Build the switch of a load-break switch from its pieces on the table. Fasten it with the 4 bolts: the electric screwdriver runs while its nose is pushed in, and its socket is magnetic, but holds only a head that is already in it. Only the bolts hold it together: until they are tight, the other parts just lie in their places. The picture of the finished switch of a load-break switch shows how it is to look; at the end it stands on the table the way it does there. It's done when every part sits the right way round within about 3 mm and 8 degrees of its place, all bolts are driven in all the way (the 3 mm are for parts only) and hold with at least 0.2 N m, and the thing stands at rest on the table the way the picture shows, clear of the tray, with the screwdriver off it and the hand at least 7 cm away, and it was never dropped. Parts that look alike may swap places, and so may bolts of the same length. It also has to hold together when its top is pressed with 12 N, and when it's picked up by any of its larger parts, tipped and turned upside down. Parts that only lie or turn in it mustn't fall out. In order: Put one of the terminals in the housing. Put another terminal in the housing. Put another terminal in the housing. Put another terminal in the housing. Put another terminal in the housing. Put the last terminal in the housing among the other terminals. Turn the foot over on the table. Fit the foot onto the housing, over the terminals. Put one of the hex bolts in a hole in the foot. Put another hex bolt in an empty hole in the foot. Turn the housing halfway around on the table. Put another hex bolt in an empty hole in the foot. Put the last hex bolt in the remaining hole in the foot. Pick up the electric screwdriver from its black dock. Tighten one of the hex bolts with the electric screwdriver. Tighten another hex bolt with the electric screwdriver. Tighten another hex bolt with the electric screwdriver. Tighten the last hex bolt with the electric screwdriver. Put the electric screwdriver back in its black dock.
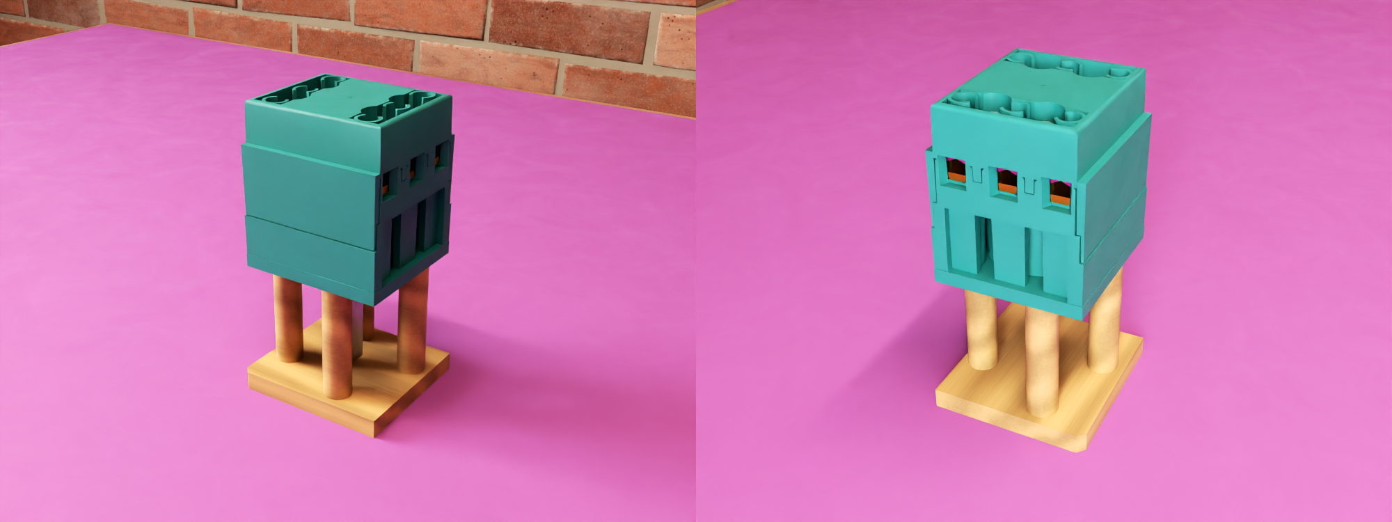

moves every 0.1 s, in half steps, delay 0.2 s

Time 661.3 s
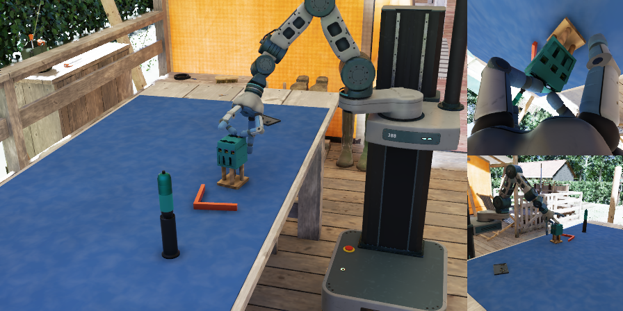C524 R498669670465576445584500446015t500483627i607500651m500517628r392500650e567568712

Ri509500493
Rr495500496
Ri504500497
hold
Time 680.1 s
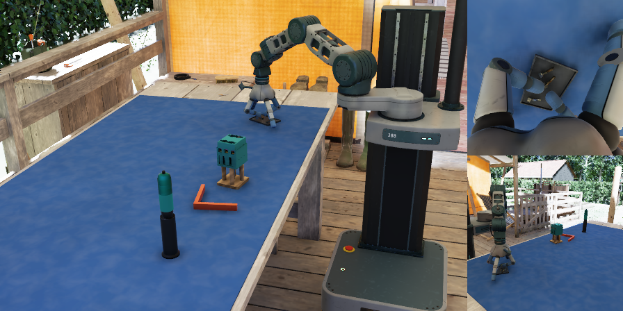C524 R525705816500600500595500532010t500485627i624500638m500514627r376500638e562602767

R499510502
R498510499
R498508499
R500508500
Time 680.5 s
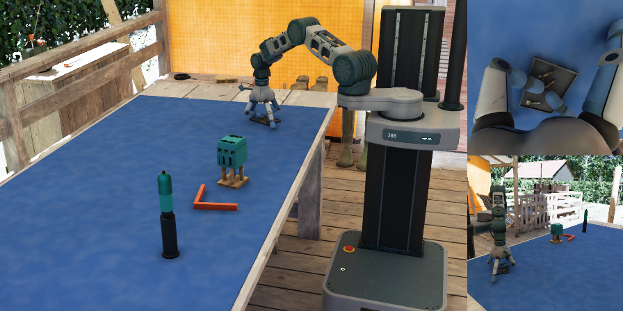C524 R524707817500600500595500532010t500485627i624500638m500514627r376500638e562603768

R501510503i499500501
R502510501
R503510499500502500500
hold
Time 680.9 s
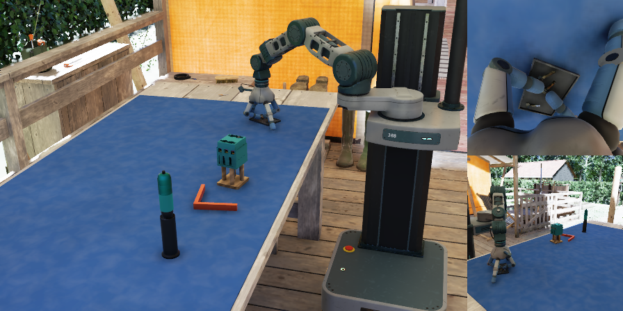C524 R524708817500600500595500532010t500485627i625500637m500514627r374500636e561604768

Rr503500503
hold
Rr504500504
hold
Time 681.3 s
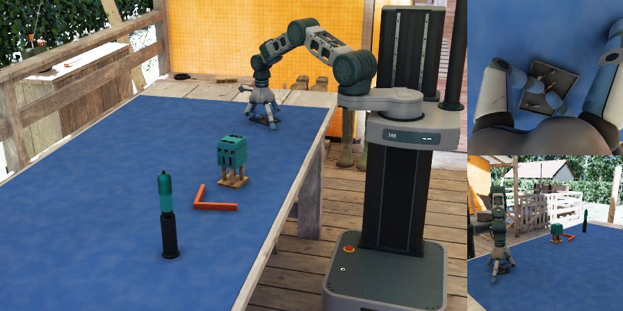C524 R524708817500600500595500532010t500485627i625500637m500514627r374500636e561604769

Ri498500502
Rr503500503
hold
hold
Ri497500503r503500503
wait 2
Rr504500503
Ri497500503
Ri496500503r505500504
Ri496500504r506500505
hold
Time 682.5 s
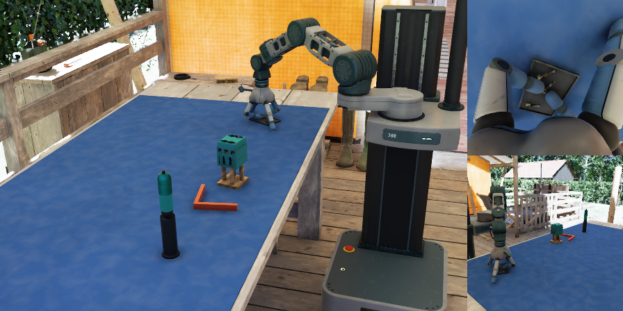C524 R524708817500600500595500532010t500485627i625500637m500514627r374500636e561604769

hold
Rr506500506
Ri497500502r507500506
hold
Rr507500507
R502512497r506500506
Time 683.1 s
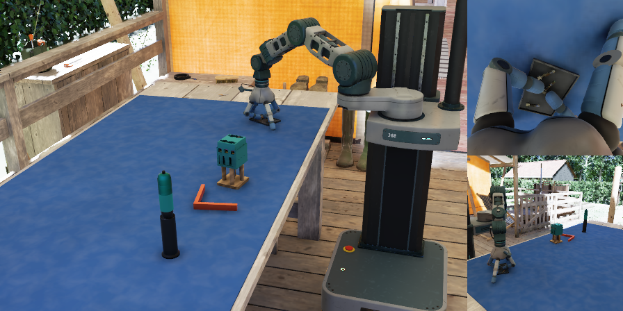C524 R524708817499600500595500532010t500485627i625500637m500514627r375500637e561604768

Rr508500507
Rr508500507
Rr507500506
Rr508500507
hold
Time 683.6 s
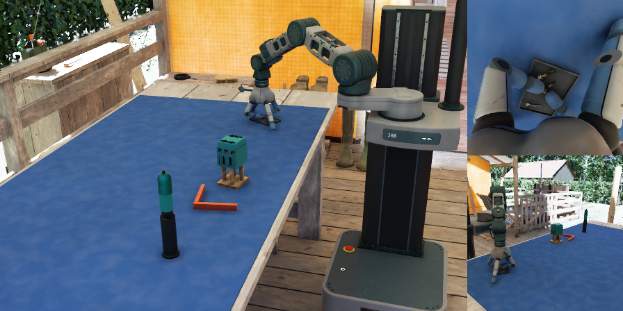C524 R524708817500600500595500532010t500485627i625500637m500514627r375500637e561604769

hold
hold
hold
Ri496500504r509500508
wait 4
Rr508500507
hold
hold
Ri495500504
Rr508500506
Ri494500505
Rt500505500i496500504m500495500r503500503
Ri498500502r501500501
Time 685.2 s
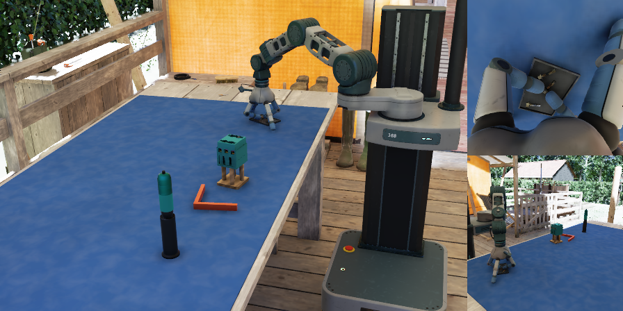C524 R524708817500600499595500532010t500485627i626500636m500514627r376500638e561604769

Rt500505500m500495500
Rt500500499m500499499
Rt500500498i495500505m500498497r504500503
Ri494500506r506500506
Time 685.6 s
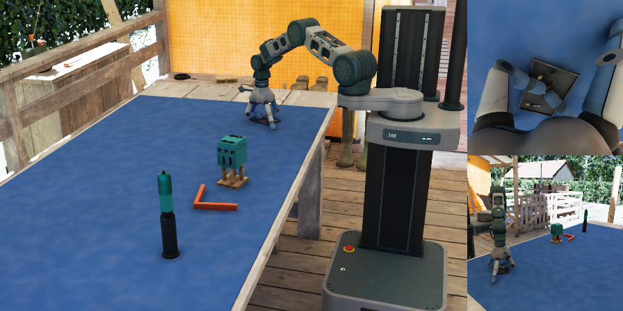C524 R524708817500600500595500532003t500489628i626500636m500511628r374500636e561604769

Rt500502499m500497498
Ri493500506
Ri493500507m500497498r507500506
Rt500502498m500496497r507500507
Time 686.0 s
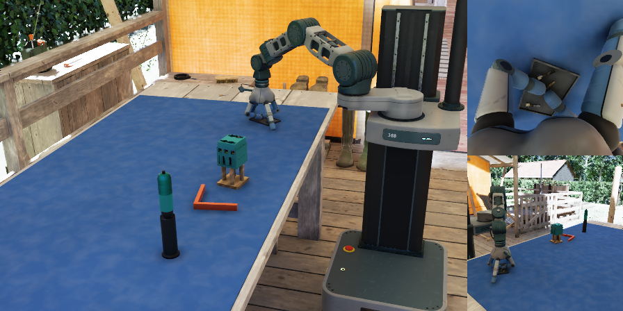C524 R524708817499600500595500532003t500488627i625500637m500511627r374500636e561604768

Rt500503498i494500506
Ri493500507r506500506
Rr507500507
hold
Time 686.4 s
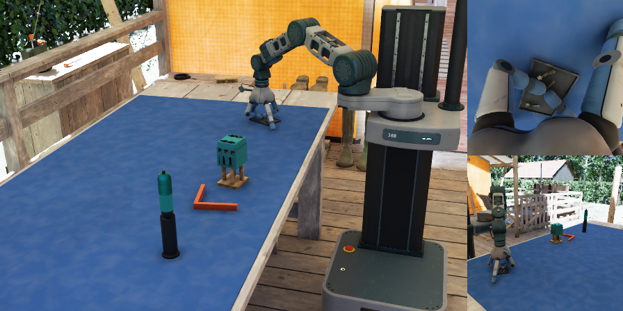C524 R524708817499600500595500532003t500488627i624500638m500511627r374500637e561604768

hold
R504510498
hold
R502510497
R503508495
R502508497r507500507
R502506497i492500507
R501504498r507500507
R503502499
R503502499i492500506r508500506
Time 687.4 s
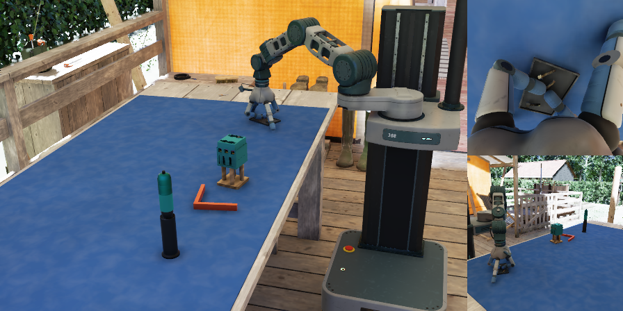C524 R524708817500600500595500532003t500489627i623500639m500511627r376500638e562604768

R503500499i492500506r508500506
R501498498i493500506r507500506
R501496498i493500505r507500505
R501492498i493500505r507500505
